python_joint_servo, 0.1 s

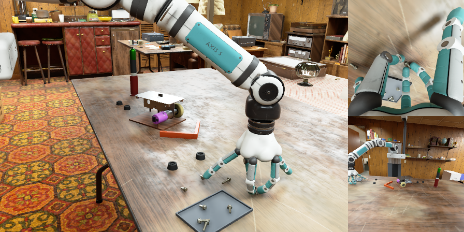R joints 29 81 45 0 53 76, 676 -344 15, 0 0 -100, -27 -96 0, 21, tips 0 -19 146, 109 -35 133, 11 15 146, -11 16 146, -113 -36 129. Torso joints 755. Base. Camera 230 -858 437, 38 86 -35, 92 -40 0
arm.servo_j([0.511, 1.420, 0.786, 0.003, 0.933, 1.327])
arm.gripper.move(0.021)
arm.move_thumb(0.000, -0.019, 0.146)
arm.move_index(0.109, -0.035, 0.133)
arm.move_middle(0.011, 0.015, 0.146)
arm.move_ring(-0.011, 0.016, 0.146)
arm.move_little(-0.113, -0.036, 0.129)
torso.move(0.755)
base.move(0.000, 0.000, 0.000)

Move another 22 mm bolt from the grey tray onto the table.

arm.servo_j([0.513, 1.391, 0.817, 0.003, 0.932, 1.325])
arm.gripper.move(0.022)
arm.move_thumb(0.000, -0.018, 0.146)
arm.move_index(0.113, -0.036, 0.128)
arm.move_ring(-0.011, 0.015, 0.146)
